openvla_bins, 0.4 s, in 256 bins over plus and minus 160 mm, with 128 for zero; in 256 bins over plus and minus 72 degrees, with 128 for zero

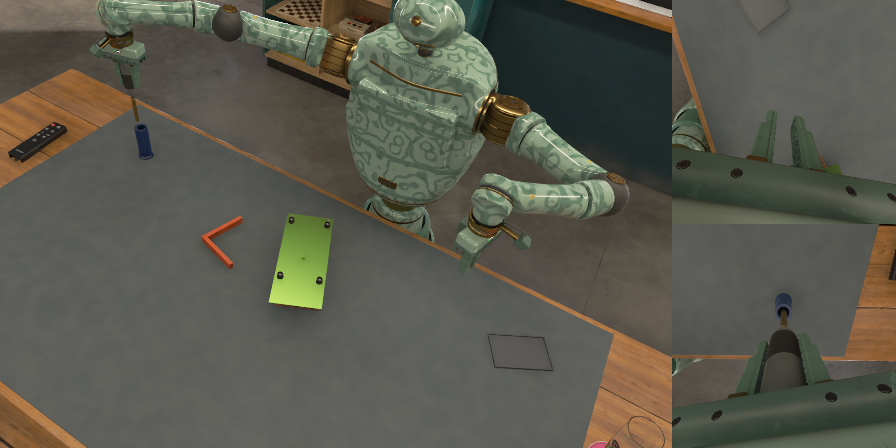R -589 -407 1571, -9 68 73, -95 -27 14, 33. L 290 90 1221, -10 70 71, -72 45 -54, 18. Base. Camera 1930, 9 -69 -71

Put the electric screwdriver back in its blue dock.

128 136 139 128 128 128 54 128 128 128 128 128 128 42 128 128 128
